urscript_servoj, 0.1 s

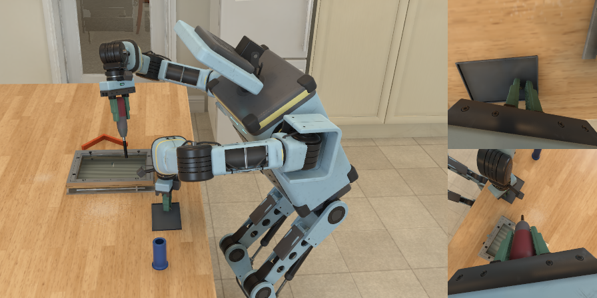R joints 126 42 -66 96 -72 99 -60, 512 -172 299, 0 34 -94, 87 47 17, 34. L joints 127 6 -113 104 -89 67 64, 404 -23 16, 0 0 -100, -54 -84 0, 13. Torso joints 350. Base. Camera 808 1388 1043, -35 -81 -48, -93 38 4
servoj([2.1993, 0.7351, -1.1583, 1.6821, -1.2528, 1.7347, -1.0453]) # right
rq_move(175) # right
servoj([2.2159, 0.1081, -1.9700, 1.8174, -1.5606, 1.1707, 1.1151]) # left
rq_move(226) # left
set_torso([0.350])
set_base([0.000, 0.000, 0.0000])

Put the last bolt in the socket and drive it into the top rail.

servoj([2.2007, 0.7353, -1.1572, 1.6816, -1.2513, 1.7356, -1.0449]) # right
rq_move(198) # right
servoj([2.2173, 0.1088, -1.9687, 1.8188, -1.5601, 1.1712, 1.1158]) # left
rq_move(207) # left
